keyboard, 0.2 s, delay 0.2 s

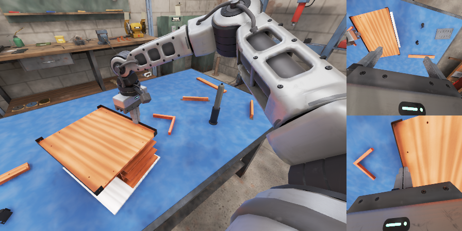R -140 334 400, -1 100 1, -52 1 -86, 0. L -353 38 169, 0 100 0, -82 0 -57, 110. Base. Head -35 38. Camera 1266, 0 62 79, 100 0 0

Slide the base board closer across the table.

R> d13 s20 e4 x1
